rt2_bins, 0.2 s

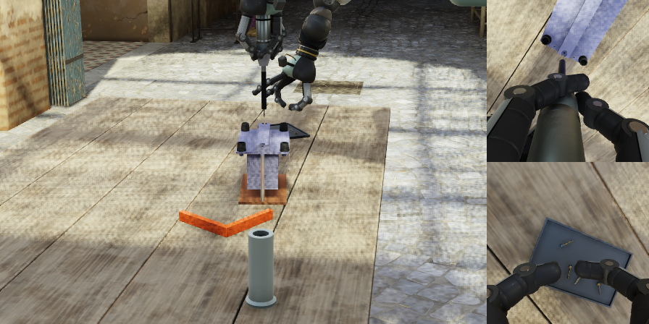R 499 -451 77, 31 22 -92, 84 -51 16, 11, tips 0 -15 129, 23 102 129, 0 14 131, -23 102 129. L 503 -75 288, 1 1 -100, 83 55 1, 24, tips 0 14 144, 23 9 139, 0 -27 145, -23 -1 146. Camera 193 1647 568, 19 -94 -29, -98 -20 -1

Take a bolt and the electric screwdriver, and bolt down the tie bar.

0 133 97 117 106 155 126 232 128 128 128 128 128 128 128 128 128 128 128 128 129 130 124 130 128 119 236 128 128 128 128 128 128 128 128 128 128 128 128
